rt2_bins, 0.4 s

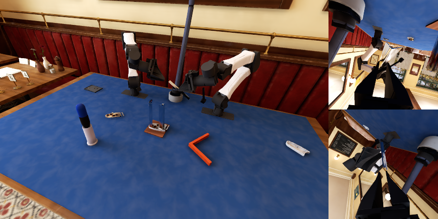R 171 -43 213, -34 91 -24, -56 -40 -73, 15. L 159 65 170, -11 -95 -29, 99 -10 -5, 20. Camera 900 226 560, -77 -26 -58, -35 94 4

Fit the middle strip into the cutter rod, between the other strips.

0 123 140 122 125 122 130 204 128 128 128 128 128 128 198
